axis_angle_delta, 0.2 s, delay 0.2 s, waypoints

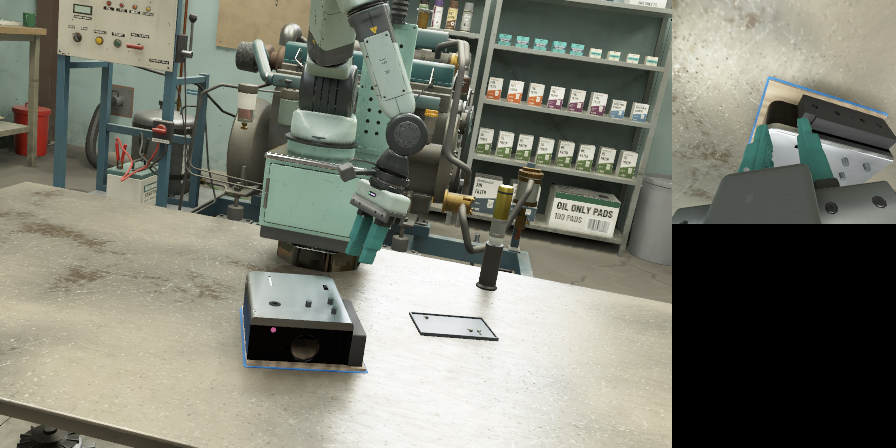R 330 134 132, 11 -20 -97, 65 76 -8, 28. Camera 1536 284 501, -95 -16 -26, -20 97 14

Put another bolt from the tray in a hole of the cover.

position: -3.2 5.5 0.0; rotation: 0.15 0.44 0.88 29.9; gripper: 1.4
